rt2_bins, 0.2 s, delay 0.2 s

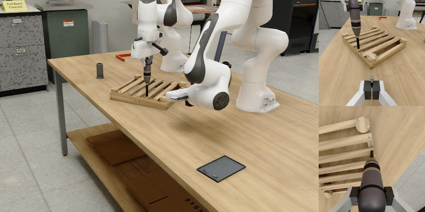R 509 115 218, 0 1 -100, 91 41 0, 35. L 468 349 147, -9 -98 -20, -100 9 4, 2. Camera 1286 1488 658, -49 -79 -38, -86 52 3

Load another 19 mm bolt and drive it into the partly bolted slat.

0 128 128 128 128 128 128 255 125 109 122 118 127 129 255
